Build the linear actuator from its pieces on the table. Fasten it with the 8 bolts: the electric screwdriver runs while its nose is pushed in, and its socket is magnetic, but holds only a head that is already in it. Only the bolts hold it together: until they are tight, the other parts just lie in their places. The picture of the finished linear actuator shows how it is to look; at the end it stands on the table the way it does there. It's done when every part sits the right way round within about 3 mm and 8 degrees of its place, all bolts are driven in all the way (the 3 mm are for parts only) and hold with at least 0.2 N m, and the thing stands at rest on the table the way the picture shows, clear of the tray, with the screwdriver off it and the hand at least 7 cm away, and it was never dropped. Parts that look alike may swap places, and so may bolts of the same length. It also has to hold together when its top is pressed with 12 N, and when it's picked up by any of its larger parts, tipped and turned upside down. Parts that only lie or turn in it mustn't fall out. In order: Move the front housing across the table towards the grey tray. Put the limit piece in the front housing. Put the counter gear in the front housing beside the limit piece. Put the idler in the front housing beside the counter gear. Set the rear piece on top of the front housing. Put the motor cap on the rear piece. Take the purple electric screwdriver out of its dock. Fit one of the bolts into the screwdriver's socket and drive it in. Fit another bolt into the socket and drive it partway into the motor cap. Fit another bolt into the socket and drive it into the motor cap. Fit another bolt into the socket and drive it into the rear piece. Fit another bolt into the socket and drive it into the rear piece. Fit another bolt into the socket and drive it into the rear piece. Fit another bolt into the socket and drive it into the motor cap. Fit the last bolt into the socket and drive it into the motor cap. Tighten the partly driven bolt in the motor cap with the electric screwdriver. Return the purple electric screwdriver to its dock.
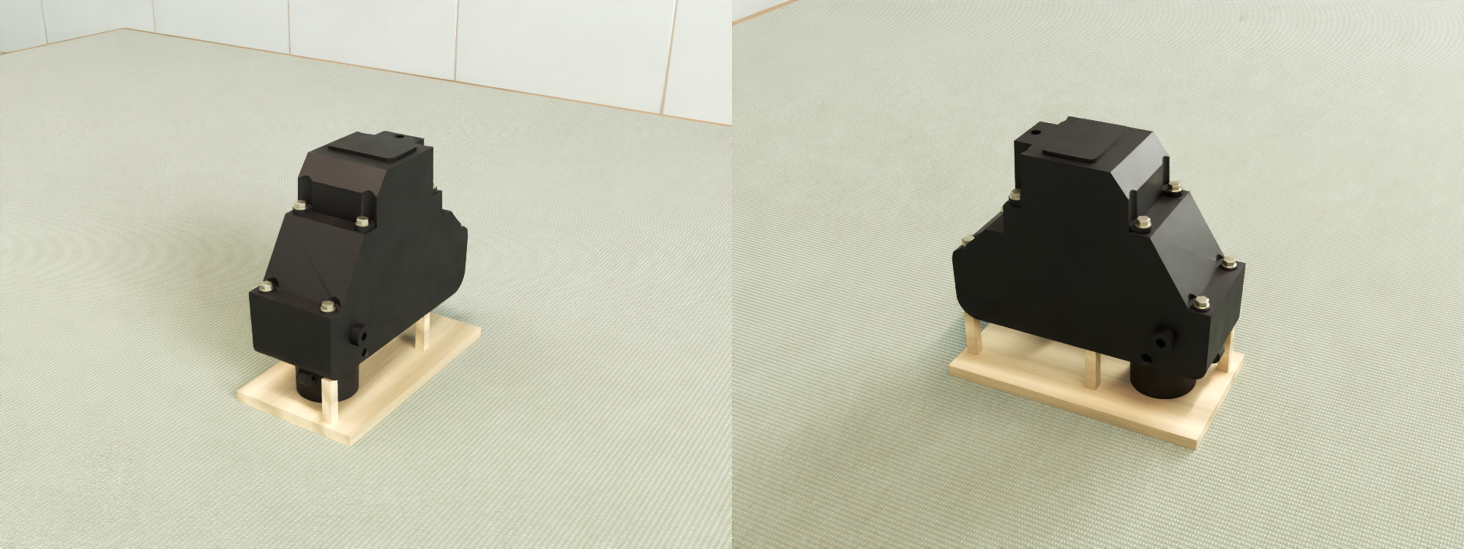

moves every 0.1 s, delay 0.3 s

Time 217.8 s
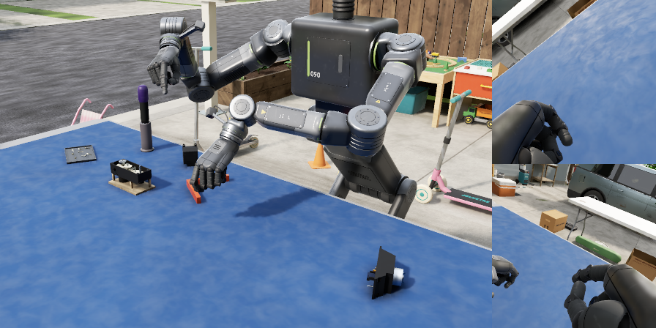C521 R446586613524591466454480413000t533578594i529610622m505540564r490538559l478538554e457603704 L473638557495600503567501574019t516477606i517429608m507456574r490460566l478460560e569595553

Lt499527514i499471510
Lt499524506i501480502
Lt499517500
Lt498508499i500498500
Li500499500
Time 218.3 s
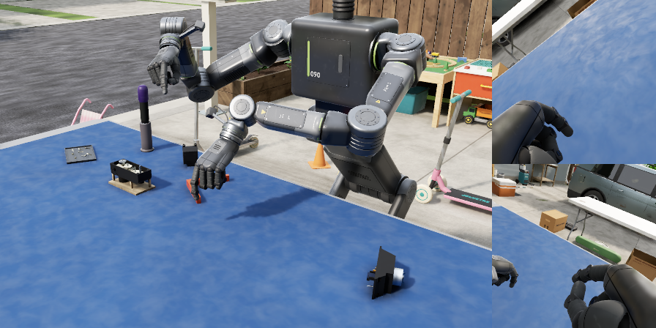C521 R446586613524591466454480413000t533578594i529610622m505540564r490538559l478538554e457603704 L473638557495600503567501574050t518495623i515404624m507456574r490460566l478460560e569595553

hold
Lt500501500
hold
hold
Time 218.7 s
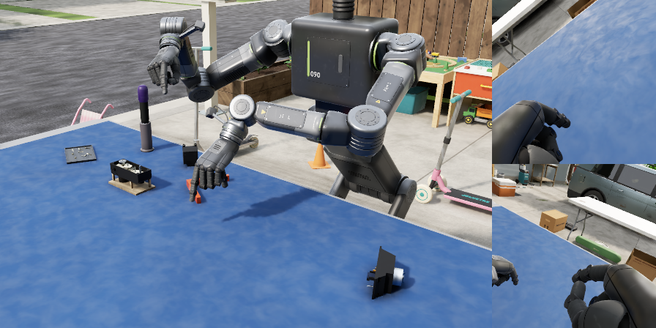C521 R446586613524591466454480413000t533578594i529610622m505540564r490538559l478538554e457603704 L473638557495600503567501574071t515512623i515395624m507456574r490460566l478460560e569595553

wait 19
L503499499t500493502i500510502
L506498497t500488502i500516502
L512498493500499501500t500486501i500516501
L519498488501498501500t500490500i500511500
L528498482501497501500i500510500
L535497477501496502500i500504500
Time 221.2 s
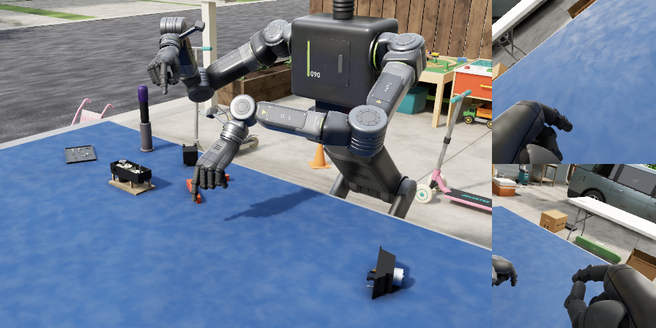C521 R446586613524591466454480413000t533578594i529610622m505540564r490538559l478538554e457603704 L473638557495600503567502574062t515507624i515404626m507456574r490460566l478460560e569595553

L541497473501496502500t500498498i500504500e541499483
L543496472502496502500t500492500i500503500
L544496471502495502500t499500500i500501500
L545496471502495502500t500497500i500505499m500500498r500500499l500500498
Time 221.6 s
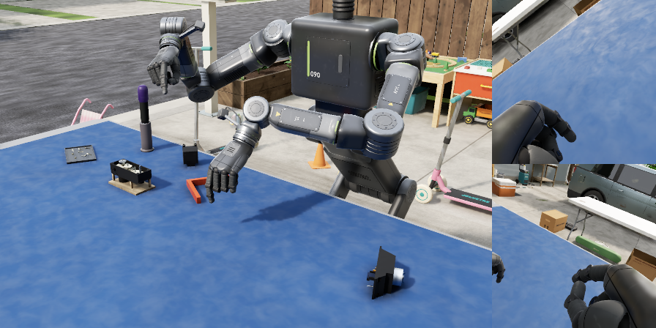C521 R446586613524591466454480413000t533578594i529610622m505540564r490538559l478538554e457603704 L483637550493600503564502576044t515496625i515418626m507456574r490460566l478460560e579597548

L545496471502495502500t500498500i500505500m500500497r500500497
L545496472501496502500i500505500m500500497l500500497e547491493
L544496471501495502500t500496500i500502500m500500497r500500497
L544498471502495502500t500496500m500500497r500499498l501500498
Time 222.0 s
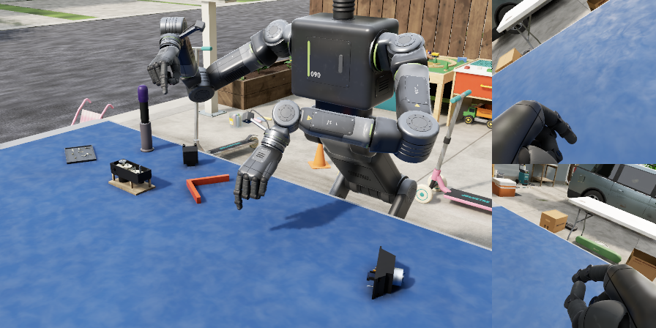C521 R446586613524591466454480413000t533578594i529610622m505540564r490538559l478538554e457603704 L500636539490599505559502581039t515493625i515421625m507456574r490460566l478460559e598596543

L544498471502495502500t500496500i500495500m500500504r500500502l501501503
L545496471501496502500r500499503l500501503
L545495471501496502500r500500502l500500502
L546495470501496502500r500500502l500500501e541480506
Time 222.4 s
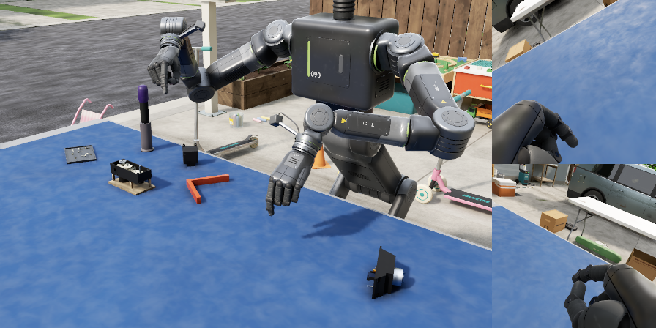C521 R446586613524591466454480413000t533578594i529610622m505540564r490538559l478538554e457604704 L517635527486599506554502584032t515488625i516425625m507456569r490459562l479460556e616593541

L546495469502495502500
L547495470502495502500
L547495471502495502500
L546495472501495502500
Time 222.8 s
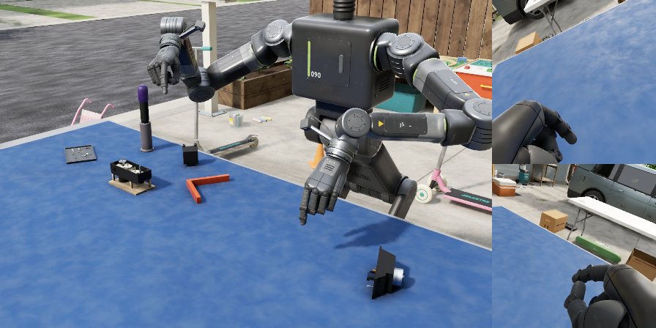C521 R446586613524591466454480413000t533578594i529610622m505540564r490538559l478538554e457603704 L534633515483598507549502587032t515486625i515421625m507456574r490459565l479461559e634587543

L544495473501495502500
L543496473501496502500
L543495471501495502500
L543496471501495502500
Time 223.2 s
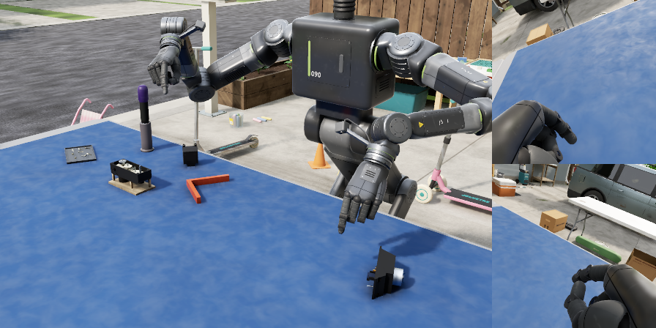C521 R447586613524591466454480413000t533578594i529610622m505540564r490538559l478538554e457603704 L553632503480598508543501590032t515486625i515420625m507456574r490459566l479461560e648579547

L541497472501495502500
L539501473502496502500
L530508479501496501500
L515518488
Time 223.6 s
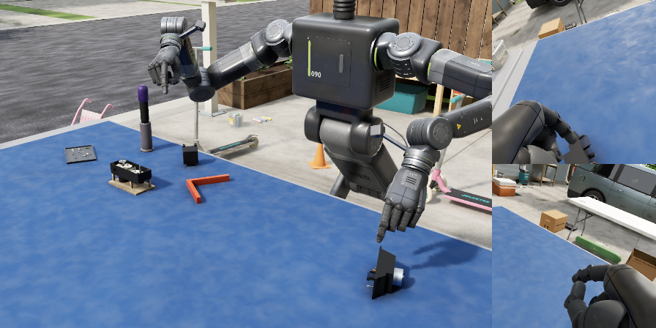C521 R447586613524591466454480413000t533578594i529610622m505540564r490538559l478538554e457603704 L570630492476597508537501593032t515486625i515420625m507456574r490459566l479461560e657572551

L502523497500499500500
L496518501
L497510501
hold
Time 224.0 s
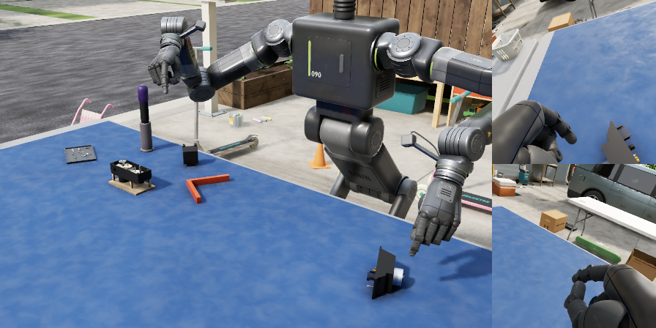C521 R447586613524591466454480413000t533578594i529610622m505540564r490538559l478538554e457603704 L582634483474596508532500595032t515486625i515420625m507456574r490459566l479461560e660571553

hold
hold
hold
hold
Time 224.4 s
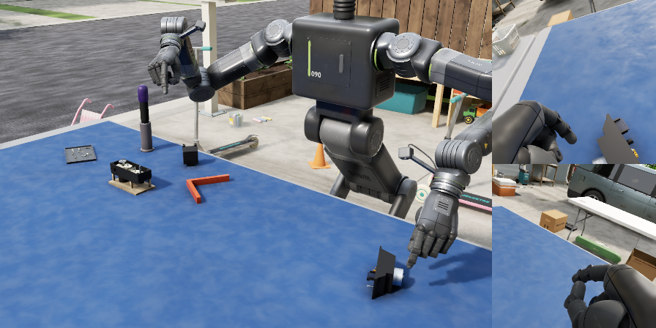C521 R447586613524591466454480413000t533578594i529610622m505540564r490538559l478538554e457603704 L580639483474596509532500595032t515486625i515420625m507456574r490459566l479461560e658573552

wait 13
L498502500
L497507500
L494515501
L491521502
L490523503
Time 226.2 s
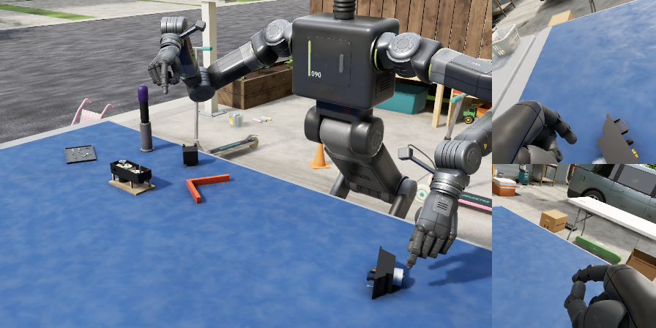C521 R447586613524591466454480413000t533578594i529610622m505540564r490538559l478538554e457603704 L580640483474596508532500595032t515486625i515420625m507456574r490459566l479461560e658573552

L492521503e492508496
L495516502
L497511501
L498506502
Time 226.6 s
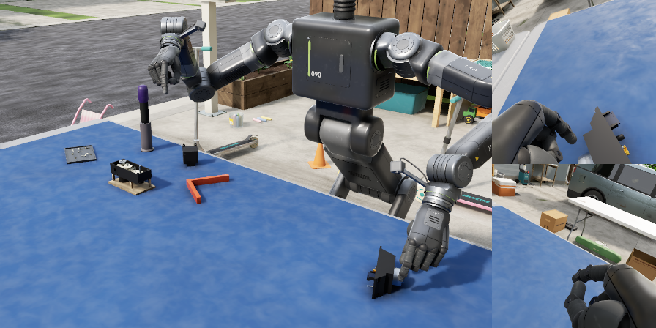C521 R447586613524591466454480413000t533578594i529610622m505540564r490538559l478538554e457603704 L577648483474596509532500595032t515486625i515420625m507456574r490459566l479461560e655577551

hold
hold
hold
Lt500495500i500504500
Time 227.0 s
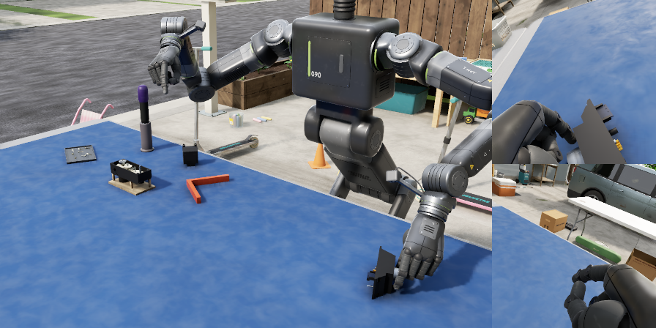C521 R447586613524591466454480413000t533578594i529610622m505540564r490538559l478538554e457603704 L576653484474596509532500595032t515486625i515420625m507456574r490459566l479461560e653579550

Li500505500
Lt500495500
Lt500495500i500505500
Lt500495500i500505500
Lt500495500i500505500
Lt500500499i500505500
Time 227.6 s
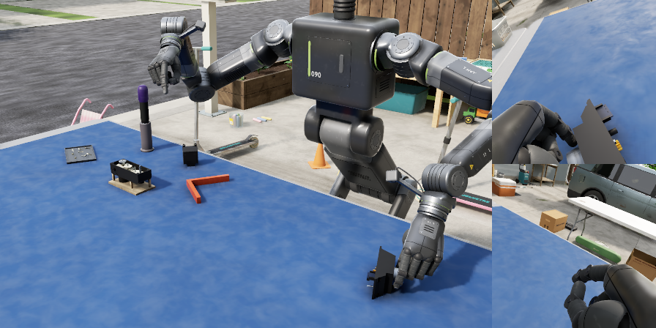C521 R447586613524591466454480413000t533578594i529610622m505540564r490538559l478538554e457603704 L576653484474596509532500595026t515481625i516425625m507456574r490459566l479461560e653579550

Li500505500
L500499500500501501500t500496499i500502499
Lt500488498i500507498m500500498r500500499l500499499
L500499501500500500500t501481496i501513496m500500497r500500497l500500497
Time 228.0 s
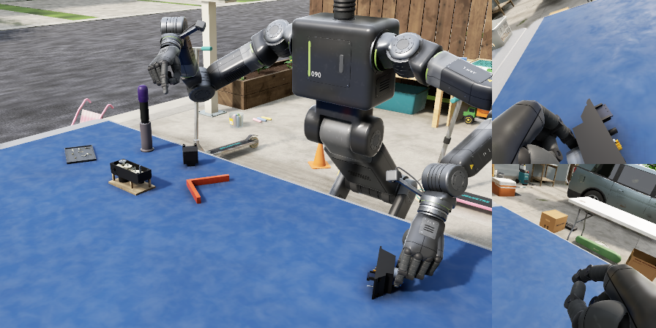C521 R447586613524591466454480413000t533578594i529610622m505540564r490538559l478538554e457603704 L576653484474596509532500595021t515479625i516430626m507456574r490459566l479461560e653579550

Lt501480496i502516496m500500497l501500497
Lm500500497r500500497l501500497
Lm500500497r500500497l501499497
Lm500500497
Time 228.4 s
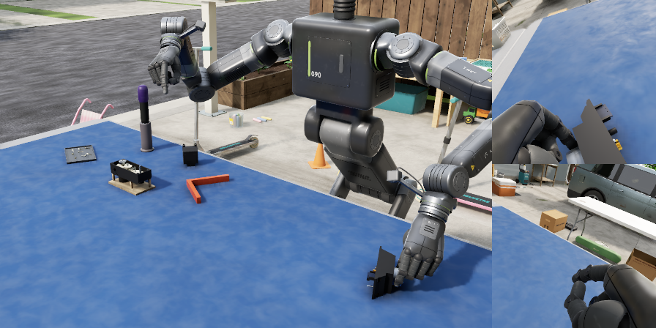C521 R447586613524591466454480413000t533578594i529610622m505540564r490538559l478538554e457603704 L576653484473596509532500595019t515478624i515432625m507456573r490459565l479461558e654579550

Lm500500497r499500497l500500498
Lm500500497l500500498
Lm500500497r500499497l500500498
Lm500500497l500499498
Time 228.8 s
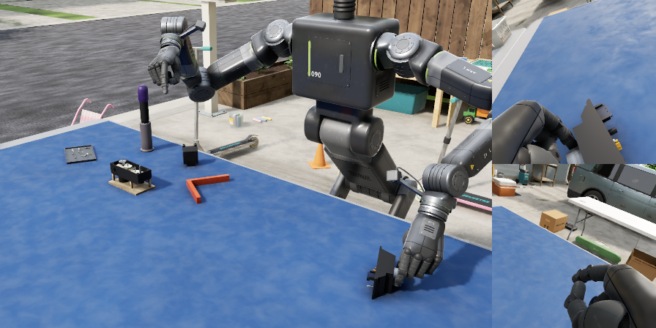C521 R447586613524591466454480413000t533578594i529610622m505540564r490538559l478538554e457603704 L576653484474596509532500595018t515477624i515432625m507456569r491459561l480460555e653579550

Lm500500497r500499498
L498497501499500498500m500499498
L496495501498500495500r499499499l500499499
L493490502497500492500
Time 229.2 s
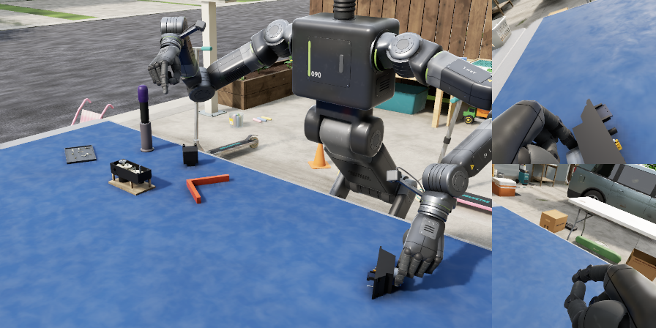C521 R447586613524591466454480413000t533578594i529610622m505540564r490538559l478538554e457603704 L576653484474596509532500595018t515477624i515432625m507456565r490459558l479460552e653579550

L491486503496500490500r500499499
L489486504496500488500r500499499
L487485504496500488500
L486485505496500489500
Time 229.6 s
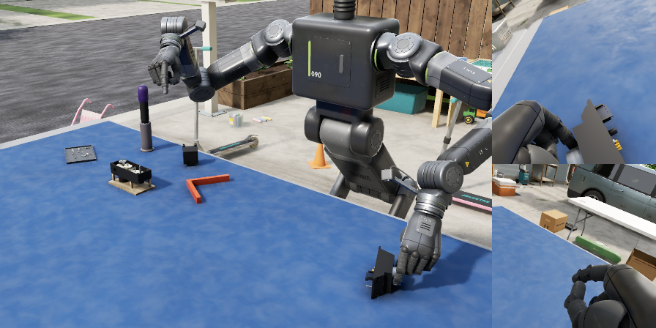C521 R447586613524591466454480413000t533578594i529610622m505540564r490538559l478538554e457603704 L575651484479598507532500595019t515477624i515432625m507455563r490458557l478459551e652579549

L487486505496500490500
L487487506497500490500i502517495
L487487506497500491500
L487486506497500491500
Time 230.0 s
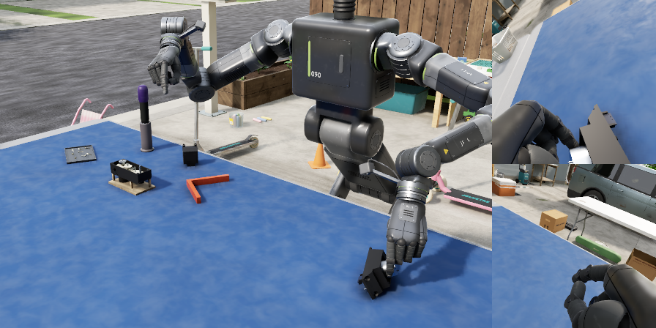C521 R447586613524591466454480413000t533578594i529610622m505540564r490538559l478538554e457603704 L571647485495600501532500595018t515476624i515431625m507455563r490457556l478459551e648581547

L488486506497501491500
L490486504497501491500
L494487502497500491500
L499494501
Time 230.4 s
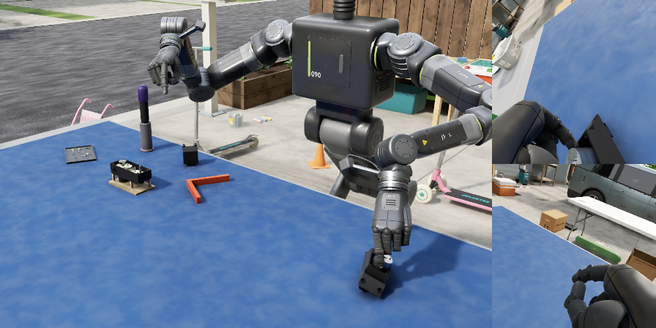C521 R447586613524591466454480413000t533578594i529610622m505540564r490538559l478538554e457603704 L566643487508600497532500595018t515476625i514431625m507455563r490457556l478459551e642583545

L503503500
L505508500
L503507501500500500500
hold
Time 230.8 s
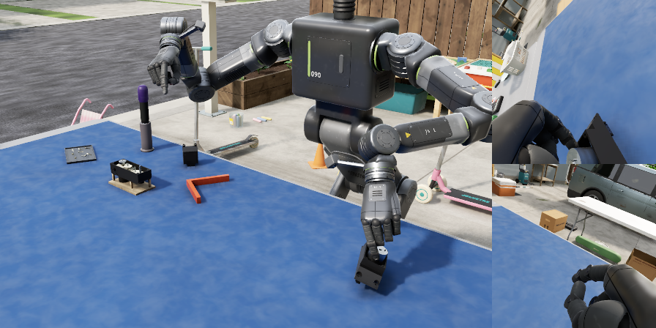C521 R446586613524591466454480413000t533578594i529610622m505540564r490538559l478538554e457603704 L564639487519598493532500595018t515476625i515431625m507455563r490457556l478459551e637584543

hold
hold
hold
L500497501
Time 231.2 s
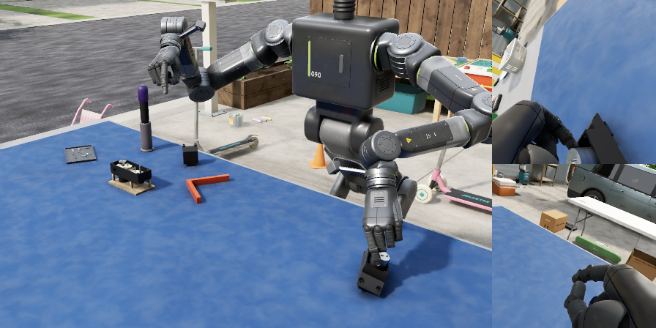C521 R447586613524591466454480413000t533578594i529610622m505540564r490538559l478538554e457603704 L565642487519598493532500595018t515476625i515431625m507455563r490457556l478459551e637584543

Li503517495
L500498501
L500499501
L500500501t500483495
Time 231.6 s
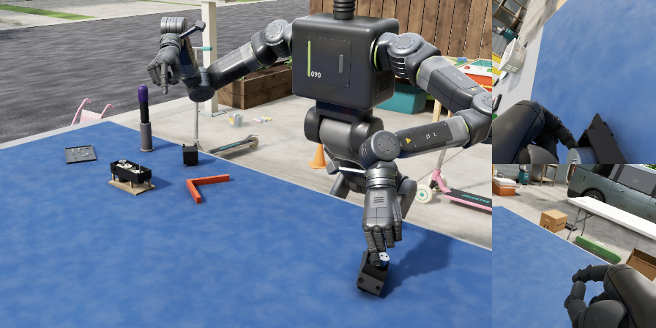C521 R447586613524591466454480413000t533578594i529610622m505540564r490538559l478538554e457603704 L565642487519598493532500595018t515476625i515431625m507455563r490457556l478459551e637584543

L500500501
hold
L501499501
L501499501t501482496
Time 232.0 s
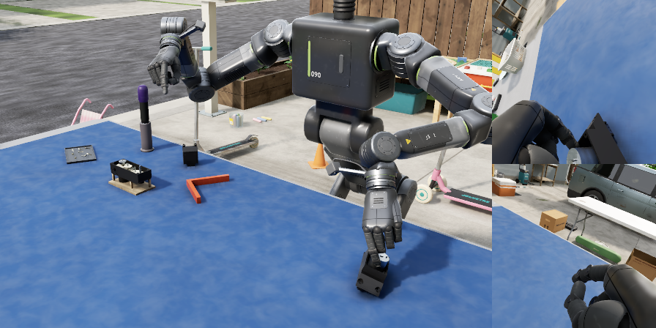C521 R447586613524591466454480413000t533578594i529610622m505540564r490538559l478538554e457603704 L565643487519598493532500595018t515477625i515431625m507455563r490457556l478459551e637585543

L501500501
L500500501
L500497501i502516496
Li502515496
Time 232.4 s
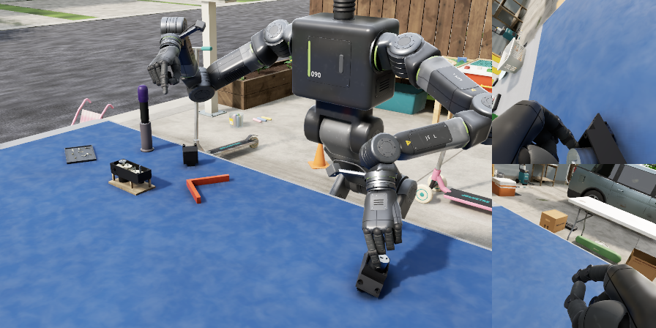C521 R447586613524591466454480413000t533578594i529610622m505540564r490538559l478538554e457603704 L565644487519598493532500595019t514477624i515432625m507455563r490457556l478459551e637585543

hold
hold
hold
hold
